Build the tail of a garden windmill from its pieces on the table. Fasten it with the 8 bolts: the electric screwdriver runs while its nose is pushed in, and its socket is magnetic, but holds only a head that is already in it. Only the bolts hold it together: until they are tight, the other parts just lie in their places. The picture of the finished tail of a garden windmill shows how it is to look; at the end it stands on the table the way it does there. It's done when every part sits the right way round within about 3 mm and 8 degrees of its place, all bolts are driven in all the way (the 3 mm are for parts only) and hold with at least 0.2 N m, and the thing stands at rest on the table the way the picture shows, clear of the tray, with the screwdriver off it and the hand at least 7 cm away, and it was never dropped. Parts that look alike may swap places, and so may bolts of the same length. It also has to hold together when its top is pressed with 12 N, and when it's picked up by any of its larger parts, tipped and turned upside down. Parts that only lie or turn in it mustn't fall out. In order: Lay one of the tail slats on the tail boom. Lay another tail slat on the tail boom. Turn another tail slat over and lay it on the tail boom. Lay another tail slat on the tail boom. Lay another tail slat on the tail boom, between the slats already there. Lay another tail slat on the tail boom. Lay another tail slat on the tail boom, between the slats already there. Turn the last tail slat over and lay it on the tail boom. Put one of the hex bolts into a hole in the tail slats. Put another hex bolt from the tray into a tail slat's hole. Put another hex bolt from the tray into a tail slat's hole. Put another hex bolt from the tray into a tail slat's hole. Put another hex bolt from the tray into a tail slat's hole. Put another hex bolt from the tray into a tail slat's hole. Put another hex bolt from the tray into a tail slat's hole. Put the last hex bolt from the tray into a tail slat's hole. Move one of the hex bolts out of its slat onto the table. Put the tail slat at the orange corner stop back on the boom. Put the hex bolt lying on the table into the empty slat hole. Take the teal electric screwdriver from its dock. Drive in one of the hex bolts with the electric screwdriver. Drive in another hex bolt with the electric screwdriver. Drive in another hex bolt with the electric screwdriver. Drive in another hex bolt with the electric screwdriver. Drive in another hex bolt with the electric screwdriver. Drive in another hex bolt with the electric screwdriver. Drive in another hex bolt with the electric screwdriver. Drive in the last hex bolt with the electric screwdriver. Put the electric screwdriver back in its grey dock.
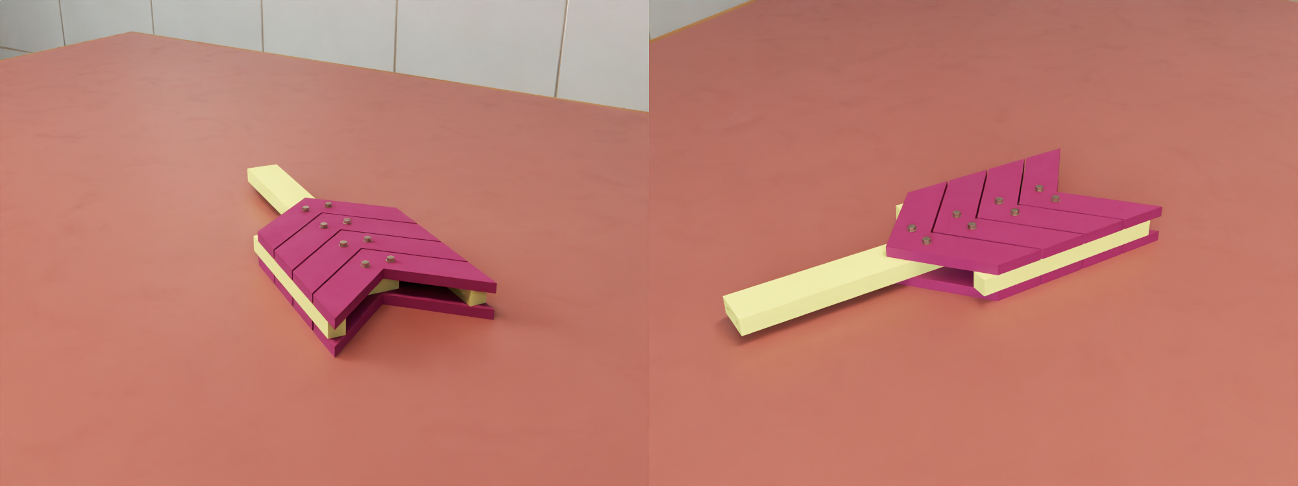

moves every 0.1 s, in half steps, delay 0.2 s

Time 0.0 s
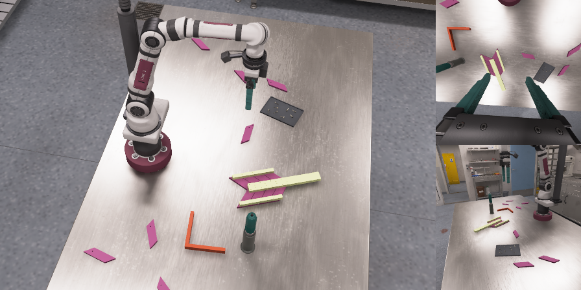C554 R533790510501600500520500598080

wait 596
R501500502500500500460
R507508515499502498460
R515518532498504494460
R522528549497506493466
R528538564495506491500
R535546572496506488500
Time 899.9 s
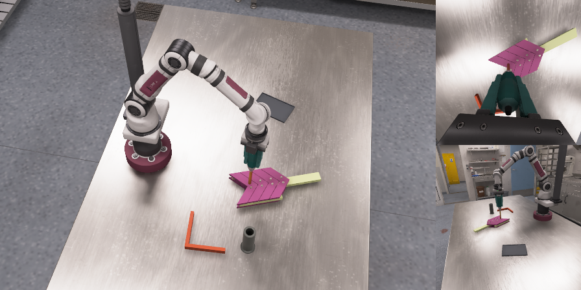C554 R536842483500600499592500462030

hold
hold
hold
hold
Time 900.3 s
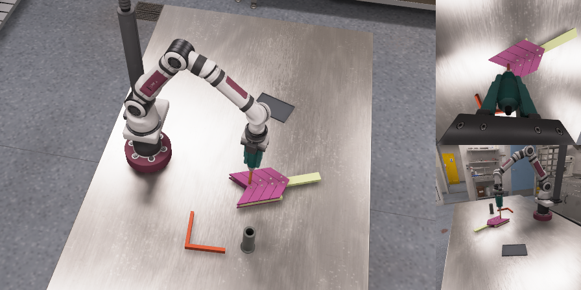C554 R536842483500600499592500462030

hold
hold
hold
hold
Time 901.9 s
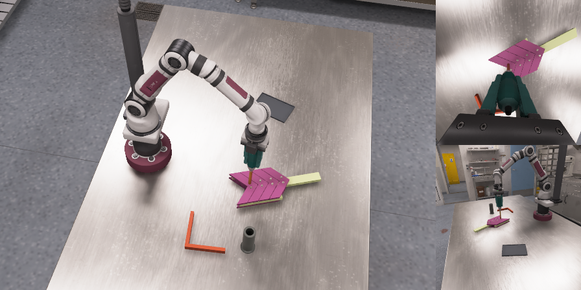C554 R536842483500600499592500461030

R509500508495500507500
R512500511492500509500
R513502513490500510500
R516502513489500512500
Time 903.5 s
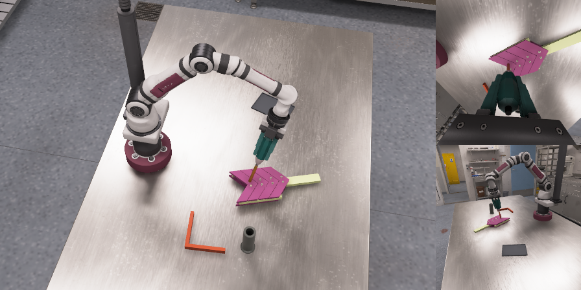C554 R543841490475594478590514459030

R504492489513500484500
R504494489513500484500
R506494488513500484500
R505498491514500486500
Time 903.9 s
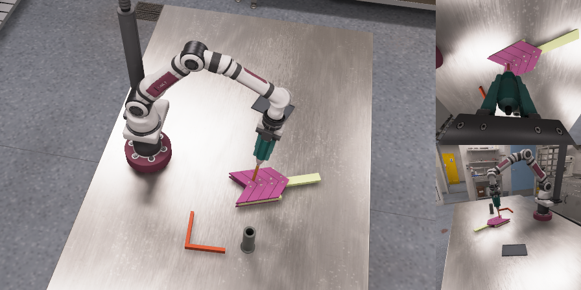C554 R543838487488598488592507461030

R507500492513500487500
R505502493508500491500
R503500495505500493500
hold
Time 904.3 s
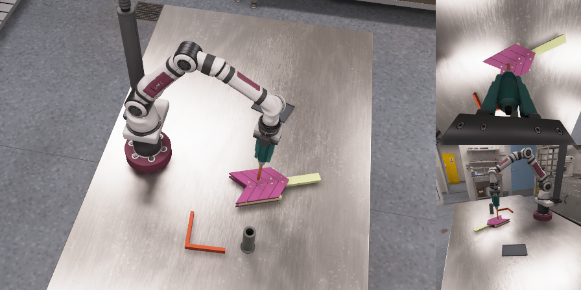C554 R544838485497600497592501461030

hold
hold
hold
hold
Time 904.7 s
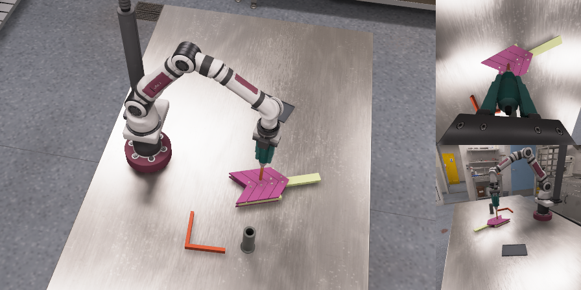C554 R545839484500600499592500461030

hold
hold
hold
hold
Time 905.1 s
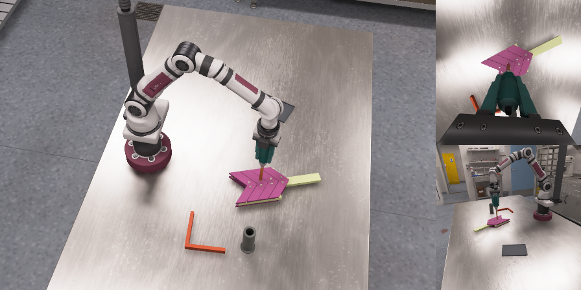C554 R545839485500600499592500461030

hold
hold
hold
hold
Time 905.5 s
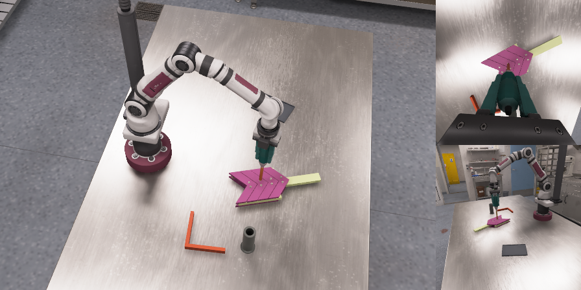C554 R545839485500600499592500461030

hold
hold
hold
hold
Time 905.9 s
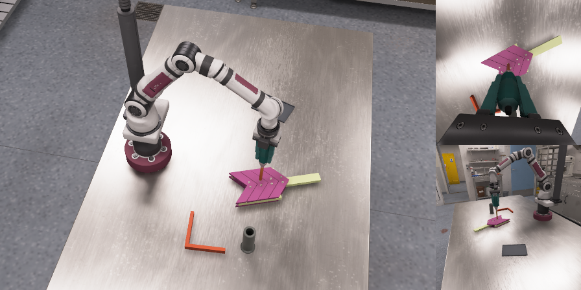C554 R545839485500600499592500461030

hold
hold
hold
hold
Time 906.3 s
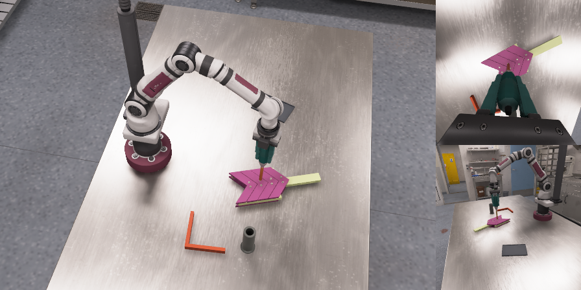C554 R545839485500600499592500461030

hold
hold
hold
hold
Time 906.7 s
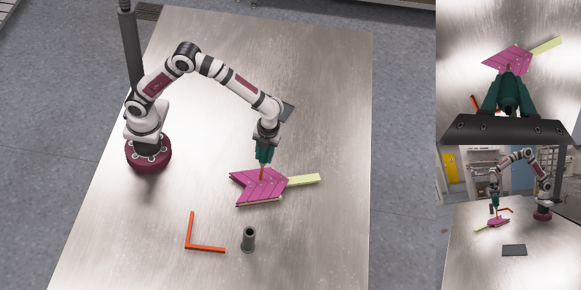C554 R545839485500600499592500461030

hold
hold
hold
hold
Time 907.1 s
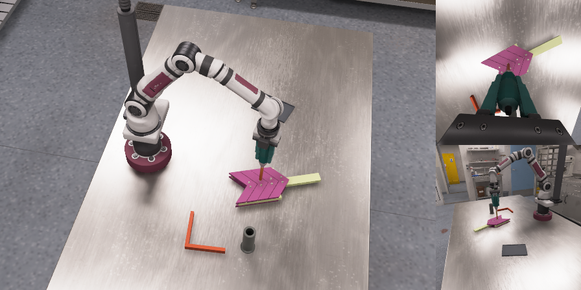C554 R545839485500600499592500461030

hold
hold
hold
hold
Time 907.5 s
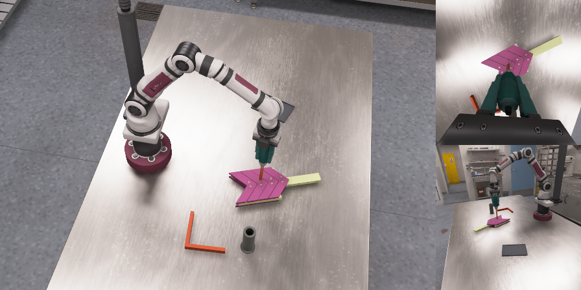C554 R545839485500600499592500461030

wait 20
R498500501
R497502502
R498504501
R498504501
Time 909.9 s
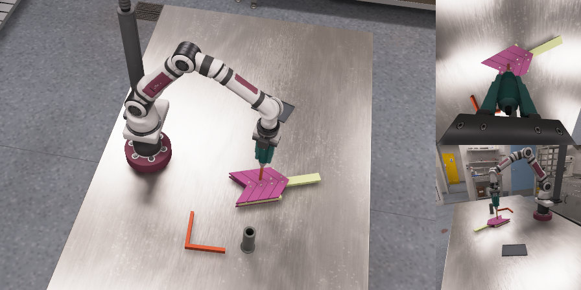C554 R545839485500600499592500461030

R498506501
R500506500
R500508500
R500508500
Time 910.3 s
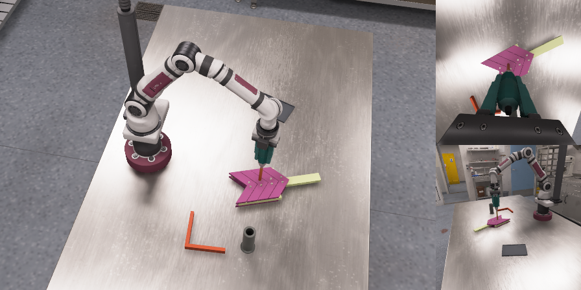C554 R544840485500600499592499461030

R500510500
R500510500
R500508500
R501508502
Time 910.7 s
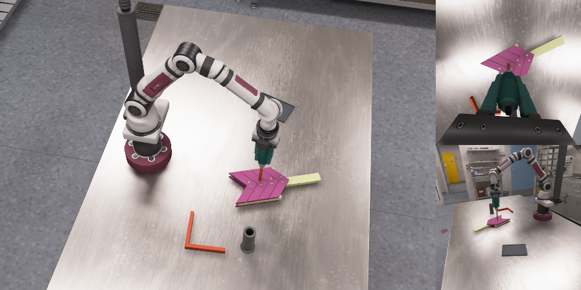C554 R544841485500600499592500461030

hold
R500508500
hold
R500508500
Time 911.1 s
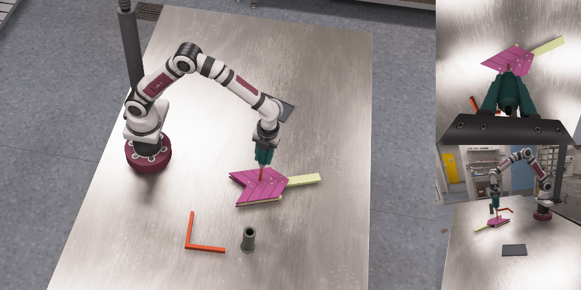C554 R545841485500600499592500461030

hold
R498508501
hold
hold
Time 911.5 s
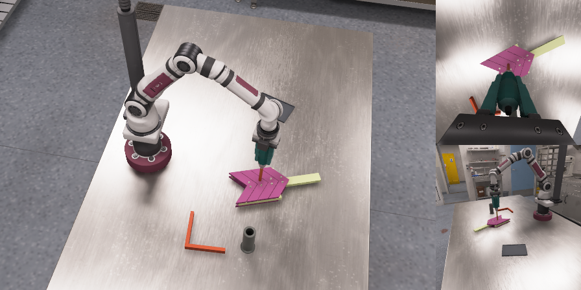C554 R545841485500600499592500461030

hold
hold
hold
hold
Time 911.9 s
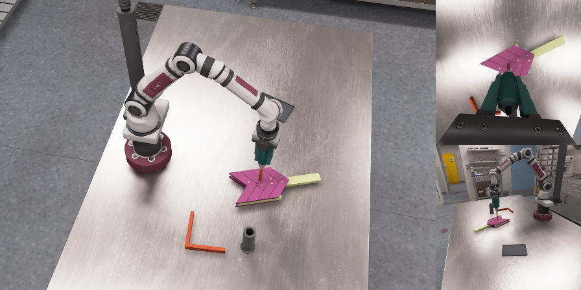C554 R544842485500600499592499461030

hold
hold
hold
R500508500
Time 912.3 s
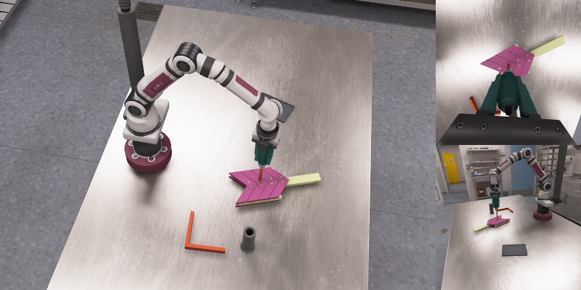C554 R544842485500600499592499461030

hold
hold
hold
hold
